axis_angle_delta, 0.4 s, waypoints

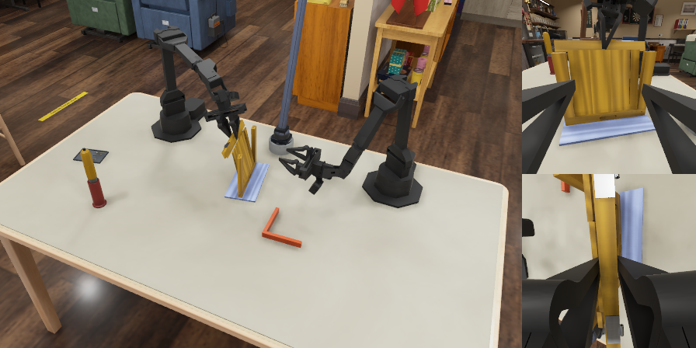R 255 -77 949, 10 40 -91, 18 -91 -38, 13. L 246 118 919, 0 -100 1, -100 0 -5, 64. Camera 1441 582 1843, -71 -33 -62, -43 90 0

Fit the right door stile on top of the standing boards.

right position: -0.2 0.6 0.2; rotation: 0.23 -0.33 0.92 0.2; gripper: 0.8
left position: 0.0 0.0 0.0; rotation: -0.51 -0.86 -0.08 0.1; gripper: 6.4
